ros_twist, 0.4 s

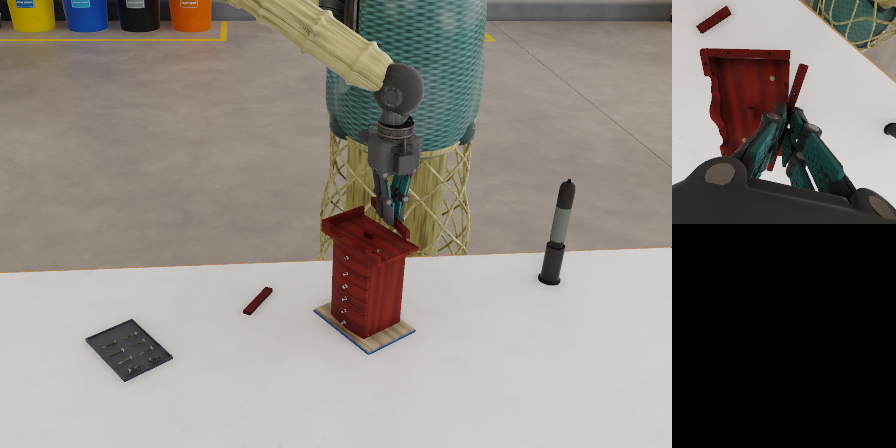R 642 -43 233, 0 0 -100, -44 90 1, 7. Base. Camera 1823 -93 854, -87 -4 -49, -6 100 3

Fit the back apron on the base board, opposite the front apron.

twist: {linear: {x: -0.003, y: -0.001, z: -0.018}, angular: {x: 0.00, y: 0.00, z: 0.59}}
gripper: {position: 0.000}
cmd_vel: {linear: {x: 0.000, y: 0.000}, angular: {z: 0.000}}
